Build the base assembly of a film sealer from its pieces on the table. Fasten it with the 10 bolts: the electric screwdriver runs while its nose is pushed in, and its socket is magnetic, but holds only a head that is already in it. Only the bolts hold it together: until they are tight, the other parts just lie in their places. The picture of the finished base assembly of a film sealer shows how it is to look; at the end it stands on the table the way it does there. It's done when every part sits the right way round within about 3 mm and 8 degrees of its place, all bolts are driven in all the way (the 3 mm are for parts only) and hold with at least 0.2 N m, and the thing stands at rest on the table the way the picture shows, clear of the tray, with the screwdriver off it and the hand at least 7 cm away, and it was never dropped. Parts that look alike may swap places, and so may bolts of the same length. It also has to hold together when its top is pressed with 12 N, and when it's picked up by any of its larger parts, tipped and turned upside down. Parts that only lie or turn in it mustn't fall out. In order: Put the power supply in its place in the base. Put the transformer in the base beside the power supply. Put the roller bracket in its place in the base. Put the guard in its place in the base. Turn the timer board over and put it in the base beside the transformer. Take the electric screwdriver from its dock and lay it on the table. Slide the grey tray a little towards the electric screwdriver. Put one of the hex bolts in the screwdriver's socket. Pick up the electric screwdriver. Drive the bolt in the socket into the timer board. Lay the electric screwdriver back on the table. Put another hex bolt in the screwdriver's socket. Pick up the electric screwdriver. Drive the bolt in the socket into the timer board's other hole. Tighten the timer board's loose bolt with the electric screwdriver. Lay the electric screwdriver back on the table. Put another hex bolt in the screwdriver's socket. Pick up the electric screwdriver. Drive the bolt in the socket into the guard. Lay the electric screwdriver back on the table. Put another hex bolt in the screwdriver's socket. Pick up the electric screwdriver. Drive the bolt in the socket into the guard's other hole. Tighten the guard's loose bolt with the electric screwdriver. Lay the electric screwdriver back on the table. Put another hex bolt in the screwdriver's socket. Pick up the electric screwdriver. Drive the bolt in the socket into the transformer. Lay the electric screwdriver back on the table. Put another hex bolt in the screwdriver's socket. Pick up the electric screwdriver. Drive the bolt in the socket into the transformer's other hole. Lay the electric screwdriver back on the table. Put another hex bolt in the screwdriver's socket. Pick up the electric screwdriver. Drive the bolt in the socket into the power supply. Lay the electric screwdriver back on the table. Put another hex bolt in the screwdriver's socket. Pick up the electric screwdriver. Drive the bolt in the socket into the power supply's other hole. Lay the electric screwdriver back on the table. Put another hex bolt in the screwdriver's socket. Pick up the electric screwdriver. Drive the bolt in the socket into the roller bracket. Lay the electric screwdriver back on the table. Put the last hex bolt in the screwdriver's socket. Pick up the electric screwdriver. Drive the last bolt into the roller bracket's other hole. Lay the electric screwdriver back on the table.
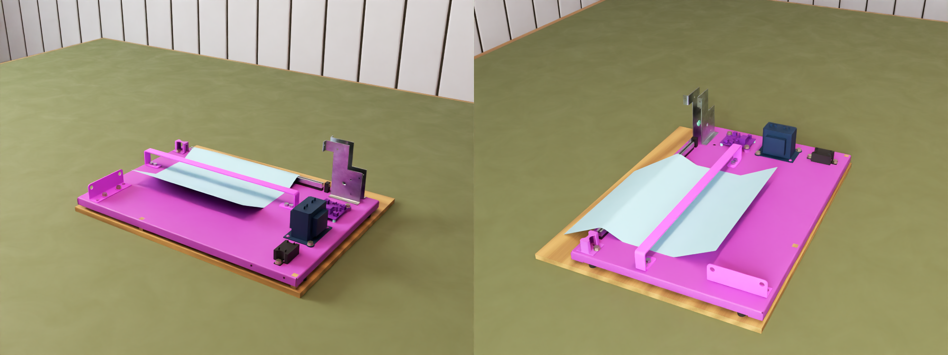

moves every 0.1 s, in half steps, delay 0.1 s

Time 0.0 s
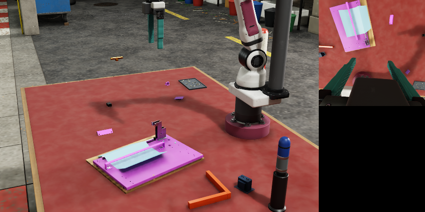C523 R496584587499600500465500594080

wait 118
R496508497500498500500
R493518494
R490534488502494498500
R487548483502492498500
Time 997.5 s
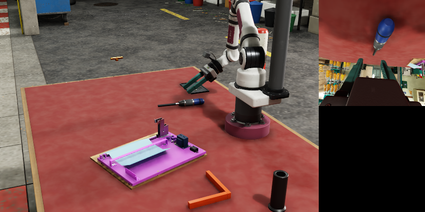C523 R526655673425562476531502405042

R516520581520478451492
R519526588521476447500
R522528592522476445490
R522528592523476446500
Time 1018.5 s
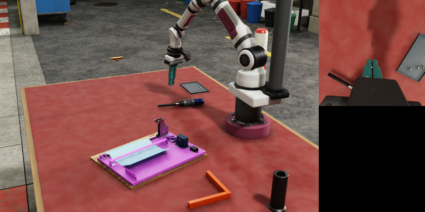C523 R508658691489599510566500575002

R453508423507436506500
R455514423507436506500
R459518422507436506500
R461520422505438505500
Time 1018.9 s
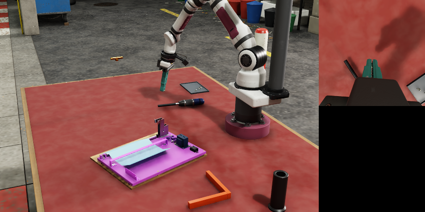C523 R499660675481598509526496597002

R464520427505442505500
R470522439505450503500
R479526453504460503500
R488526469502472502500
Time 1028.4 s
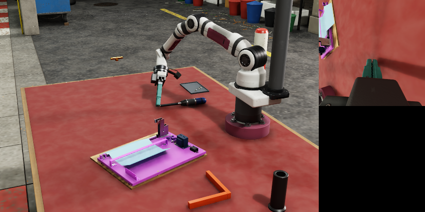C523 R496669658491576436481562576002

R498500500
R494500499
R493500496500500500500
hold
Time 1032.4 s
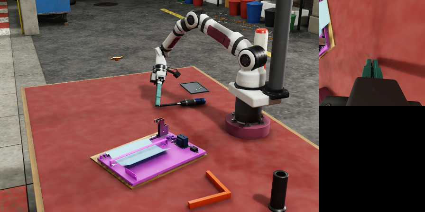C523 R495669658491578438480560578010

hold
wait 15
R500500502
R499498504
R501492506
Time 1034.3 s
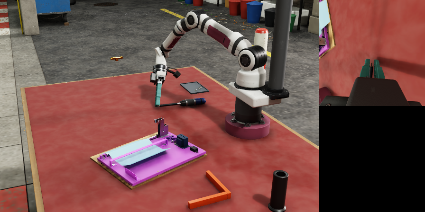C523 R495669658491578438480560578010

R500486508
R502478509498504500505
R507470507495510495500
R513468507489516492510
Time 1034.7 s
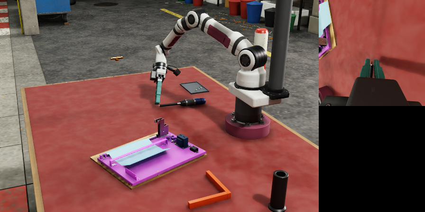C523 R495666660490577437482561578011

R517470508482524488500
R520472504477532483505
R522474501472540478500
R525478499468546475506
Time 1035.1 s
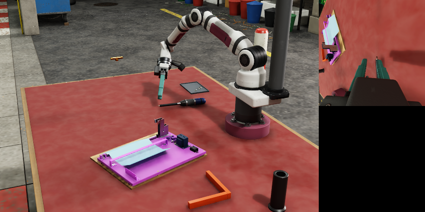C523 R500659661483568429508573568025

R525482497466548475500
R525486497466548477505
R525488499466548477500
R524490503466546475505
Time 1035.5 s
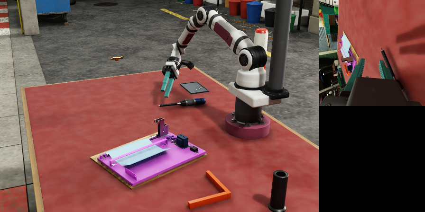C523 R504656660468556423538581544036

R524492503466546475500
R524494505466546475504
R523494507468548475500
R523494507468548475500
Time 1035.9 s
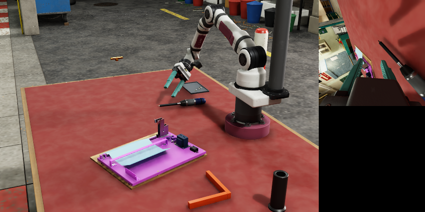C523 R509654661451544425562578505045

R523496507468546475500
R523500507466546475500
R524502505466548475500
R524506505466548475504
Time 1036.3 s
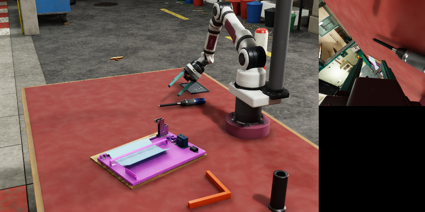C523 R514653663433538436570562464045

R523508507468546475500
R523512507468546475500
R525516507468546475497
R525518505468546475500
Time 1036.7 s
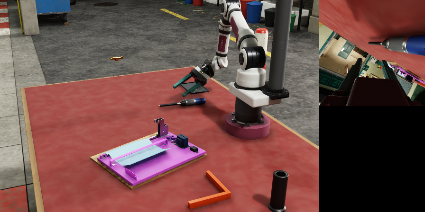C523 R519656664420538454559537428049

R525518505468546477500
R524520505472542478500
R522520504475534481500
R518516504481526484500
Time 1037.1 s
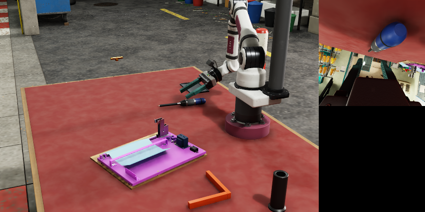C523 R524660666414543472536510407046

R512512500488518489500
R506508499493510494500
hold
hold
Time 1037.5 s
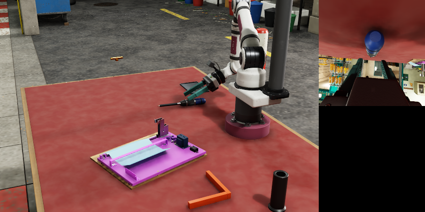C523 R527662666414546478525500403046

hold
hold
hold
hold
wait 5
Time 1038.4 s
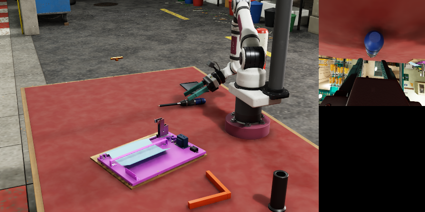C523 R527662666414547478525500403046

hold
hold
hold
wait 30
R500502500
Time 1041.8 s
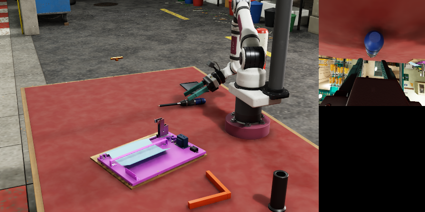C523 R527662666414547478525500403046

R500506500
R500512502500498500500
R500518502
R500524502
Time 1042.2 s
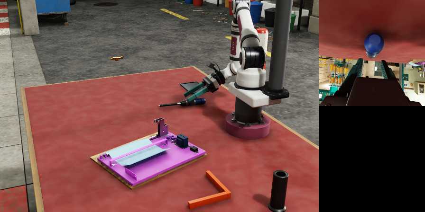C523 R527664666414546477526500403046

R500526500500500498503
R500524500
R500518502500500500496
R500512502
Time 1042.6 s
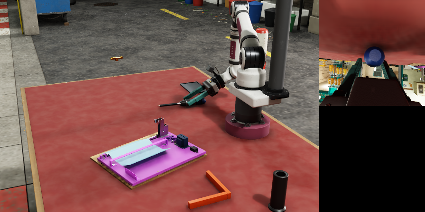C523 R526669666415547477526500403049

R498508500
hold
R500502500
R500500500502500498460
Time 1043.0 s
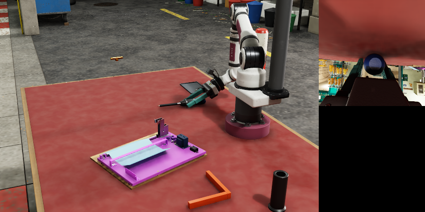C523 R526670666415547477526500403042

R500500500500500500460
R500500500500500500470
hold
hold
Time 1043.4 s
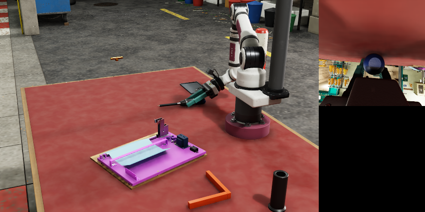C523 R526670666415547477526500403030

hold
hold
hold
hold
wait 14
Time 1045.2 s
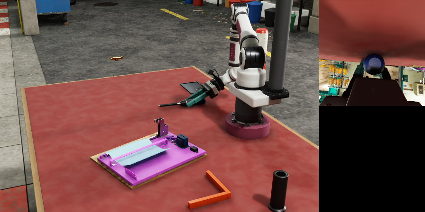C523 R526670666415547477526500403030

hold
hold
hold
hold
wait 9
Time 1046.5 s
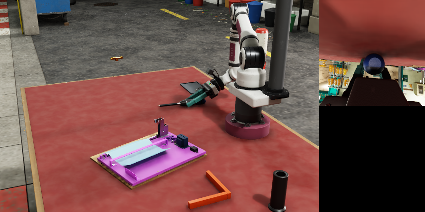C523 R526670666415547477526501403030

hold
hold
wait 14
R502496500
R502492500
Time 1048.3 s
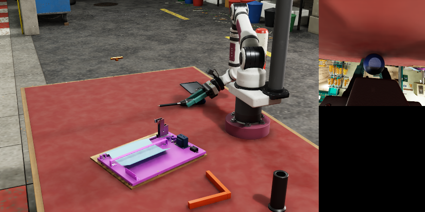C523 R526670666415547477526500403030

R499480496498498500500
R498470489498496500500
R496458479494490499500
R496450469490482498500
